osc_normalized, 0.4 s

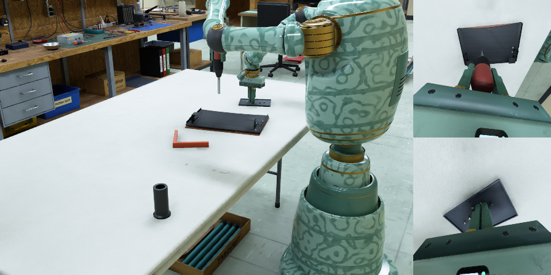R 512 -254 15, 0 0 -100, 100 1 0, 2. L 530 27 272, -1 1 -100, -100 9 1, 36. Base. Camera -322 1530 648, 48 -79 -38, -86 -51 -2

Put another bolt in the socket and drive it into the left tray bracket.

[-0.002, -0.002, 0.056, 0.000, 0.000, 0.000, 0.90, 0.000, 0.000, 0.000, 0.000, 0.000, 0.000, 0.52, 0.000, 0.000, 0.000]
